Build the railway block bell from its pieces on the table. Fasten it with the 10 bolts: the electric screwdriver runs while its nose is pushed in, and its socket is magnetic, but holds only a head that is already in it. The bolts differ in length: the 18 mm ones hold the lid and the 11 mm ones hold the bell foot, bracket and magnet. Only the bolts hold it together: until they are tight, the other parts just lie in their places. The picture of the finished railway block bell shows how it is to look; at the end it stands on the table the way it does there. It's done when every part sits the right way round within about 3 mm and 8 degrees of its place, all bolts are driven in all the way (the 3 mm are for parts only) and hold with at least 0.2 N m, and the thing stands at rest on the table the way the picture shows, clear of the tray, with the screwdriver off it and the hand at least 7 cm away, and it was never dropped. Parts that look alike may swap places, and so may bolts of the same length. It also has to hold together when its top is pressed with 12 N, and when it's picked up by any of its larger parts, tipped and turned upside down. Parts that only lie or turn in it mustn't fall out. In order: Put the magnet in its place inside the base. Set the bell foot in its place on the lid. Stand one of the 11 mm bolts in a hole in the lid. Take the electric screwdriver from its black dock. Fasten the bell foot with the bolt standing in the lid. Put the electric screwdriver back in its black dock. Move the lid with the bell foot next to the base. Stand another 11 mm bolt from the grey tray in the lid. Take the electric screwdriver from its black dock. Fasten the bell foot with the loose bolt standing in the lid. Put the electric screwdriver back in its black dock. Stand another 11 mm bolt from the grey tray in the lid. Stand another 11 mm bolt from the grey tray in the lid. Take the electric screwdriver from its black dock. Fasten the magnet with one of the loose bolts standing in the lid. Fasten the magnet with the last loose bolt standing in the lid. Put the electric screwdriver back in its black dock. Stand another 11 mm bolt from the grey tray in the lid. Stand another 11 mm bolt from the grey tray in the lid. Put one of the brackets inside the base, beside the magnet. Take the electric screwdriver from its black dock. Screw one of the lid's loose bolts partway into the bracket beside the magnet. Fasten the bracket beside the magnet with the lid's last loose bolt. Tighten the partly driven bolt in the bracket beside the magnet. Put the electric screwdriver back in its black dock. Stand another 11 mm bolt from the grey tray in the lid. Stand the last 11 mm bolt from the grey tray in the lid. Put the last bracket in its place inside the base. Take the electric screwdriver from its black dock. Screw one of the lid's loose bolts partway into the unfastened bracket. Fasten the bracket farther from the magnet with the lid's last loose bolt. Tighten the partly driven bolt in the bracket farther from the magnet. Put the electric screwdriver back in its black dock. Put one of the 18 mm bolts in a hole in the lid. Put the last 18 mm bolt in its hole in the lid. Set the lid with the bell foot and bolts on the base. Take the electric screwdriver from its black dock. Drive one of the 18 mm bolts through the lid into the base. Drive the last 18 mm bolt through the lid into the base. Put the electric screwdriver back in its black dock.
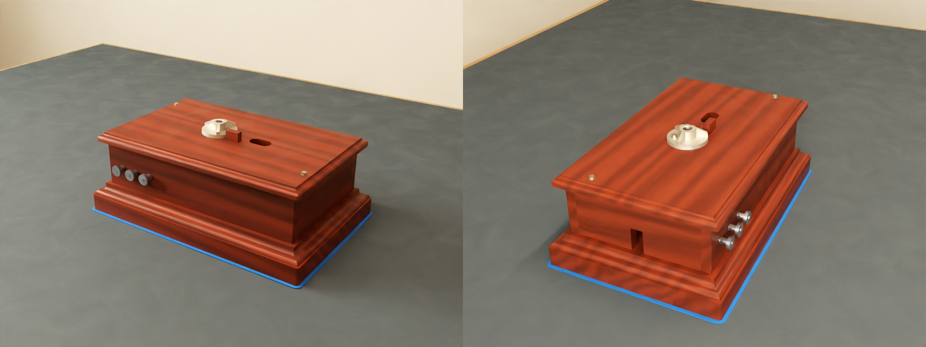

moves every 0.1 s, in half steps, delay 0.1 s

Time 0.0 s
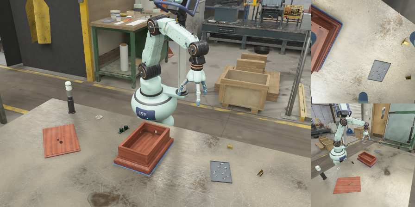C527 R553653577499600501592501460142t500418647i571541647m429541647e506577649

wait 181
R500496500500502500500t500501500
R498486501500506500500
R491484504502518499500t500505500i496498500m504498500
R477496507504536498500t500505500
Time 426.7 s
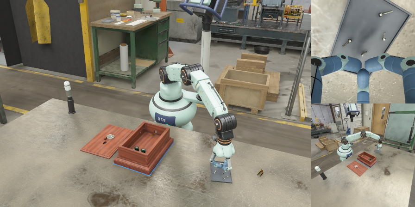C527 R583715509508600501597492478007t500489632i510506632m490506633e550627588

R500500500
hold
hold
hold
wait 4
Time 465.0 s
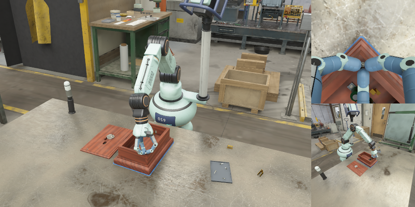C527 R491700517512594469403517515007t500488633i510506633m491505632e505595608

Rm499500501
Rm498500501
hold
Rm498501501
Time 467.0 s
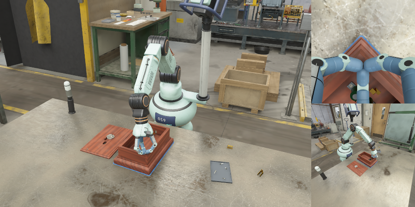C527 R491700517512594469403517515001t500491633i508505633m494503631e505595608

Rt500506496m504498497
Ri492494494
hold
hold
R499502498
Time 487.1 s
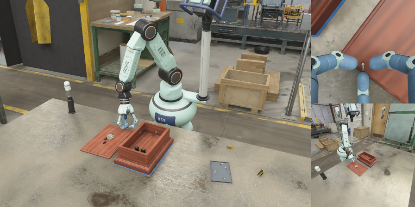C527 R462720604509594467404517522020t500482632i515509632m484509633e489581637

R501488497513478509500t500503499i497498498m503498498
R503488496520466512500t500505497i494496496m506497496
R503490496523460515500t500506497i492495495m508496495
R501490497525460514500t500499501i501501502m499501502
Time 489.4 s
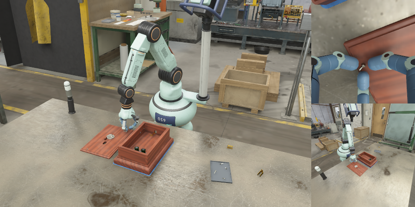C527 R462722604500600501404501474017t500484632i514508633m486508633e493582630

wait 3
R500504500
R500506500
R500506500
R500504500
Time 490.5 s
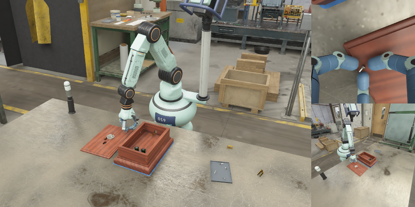C527 R462723604500600500404500474016t500484632i514508632m486508632e493583630

Rt500505497i494496496m506496496
Rt500507495i490494493m510494493
Rt500507496i491495494m509495494
R500502500t500505498
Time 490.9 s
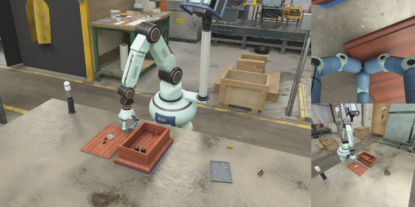C527 R462723604500600501404501474003t500490629i508504628m492504628e493583630

R500500500t500504499i495497498m505498498
hold
Rt500504498i494497497m506497497
Rt500505498m506497497
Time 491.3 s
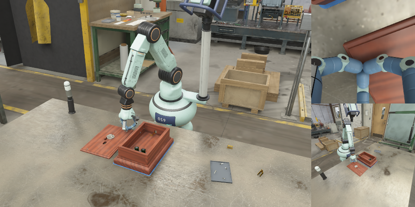C527 R462723604500600500404501474002t500490631i508504629m493504629e493583630

hold
Rt500502499i497499499m502499499
Rt500497501i503502502m497502503
Rt500497502i503502503m496503504
hold
Rt500498501i503501502m496502503
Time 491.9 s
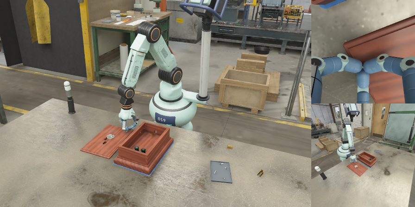C527 R462723604500600500404501474006t500488632i510506631m492505630e493583630

R500496500t500505501i497498501m501499503
R500482500t500505500
R502460499500496500500t500505500i496498500m504498500
R508440494500490500500t500505500i495497500m505497500
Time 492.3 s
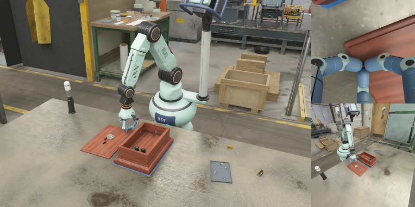C527 R462718604500600500404500472002t500492633i508504633m492505633e496580633

R522430482500486500500t500502500i498499500m503499500
R540426469500480500500t500504497i495497496m505497496
R556432456500478500500t500508494i490494492m510494492
R565448452502478499500t500510493i487492490m512493490
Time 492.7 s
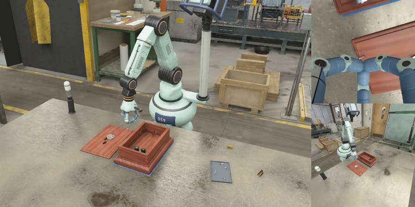C527 R469704599500600500408500461000t500493633i507504634m493504633e507573640

R572460448501476497500i488493490
R578470445499476498500
R579478443499476498500
R579482440501476497500
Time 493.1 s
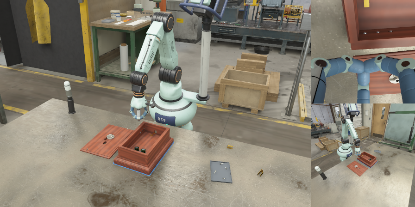C527 R487695586499600501418500443000t500495632i506504633m494504633e513571642

R577486439499478498500
R578488441499476498500
R579492443499476498500
R579498440499478498500
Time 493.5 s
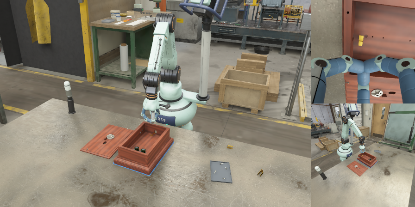C527 R502692574499600501428500431000t500495632i506504633m494504633e516573637

R581500439499478498500
R579498440499476498500
R580498442499476498500
R579502440499476498500
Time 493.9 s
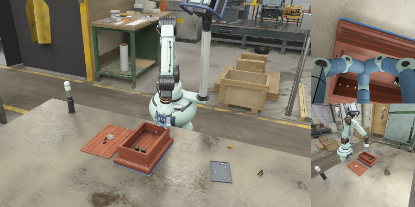C527 R520692561499600501441500419000t500495632i506504633m494504633e520577629

R579504440499476498500
R581504439499478498500
R583506438499478498500
R578508441499476498500
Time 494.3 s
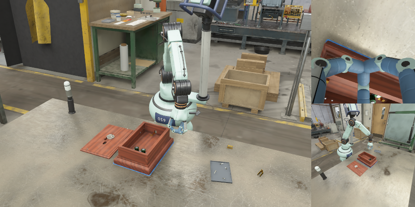C527 R538692548499600501456501410000t500495632i506504633m494504633e527583618

R578510441499476498500
R579512443499478498500
R580516442499476498500
R579520444499476498500
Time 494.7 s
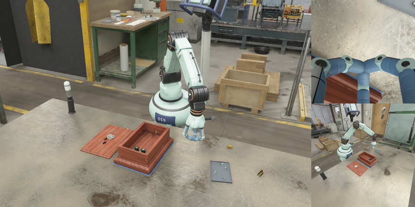C527 R557695533500600501476501403000t500495632i506504633m494504633e535593607

R579524444497478499500
R579528443497476499500
R571538446500476500500
R566550449500478500500
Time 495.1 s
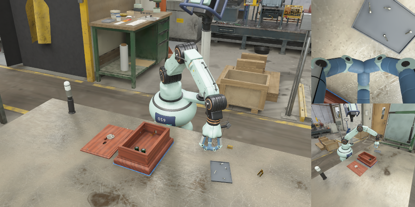C527 R573700522499600501491501400000t500495632i506504633m494504633e546609596

R558560455497478499500
R546570466497480499500
R529570478497484499500
R513562491497488499500
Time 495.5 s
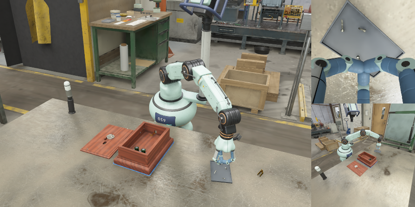C527 R585716513499600501508501400000t500495632i506504633m494504633e553627589

R505548497499492498500
R501534497
R499520498
hold
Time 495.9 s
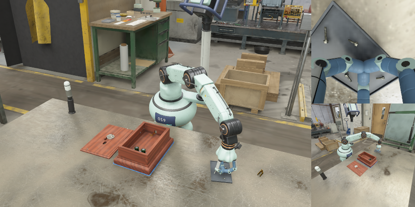C527 R585724512500600501512501401000t500495632i506504633m494504633e554632587

R500500500
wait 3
Rt500506495i491494492m509494492
Rt500499498i498498496m502498496
Rt500491500i506503499m494503499
Rt500489501i508504500m492504500
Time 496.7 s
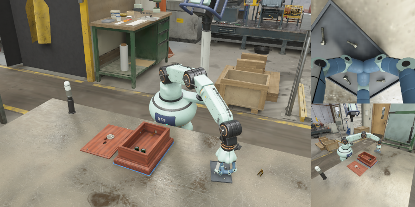C527 R585724512500600501512501401000t500492631i507504632m493504632e554632587

Ri507504501m493504501
Rt500496500
Rt500499500
hold
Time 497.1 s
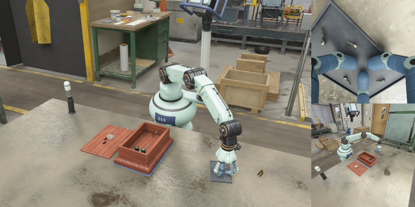C527 R585724512500600501512501401017t500483633i514508633m486508633e554632587

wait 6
R497494499
R496484497
R494474496
R493468495
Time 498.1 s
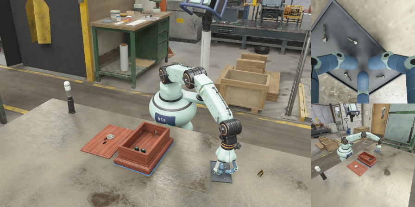C527 R584720512500600501512501401017t500483633i514508633m486508633e554630588

R493470495
R496478496
R499488498
R500496500
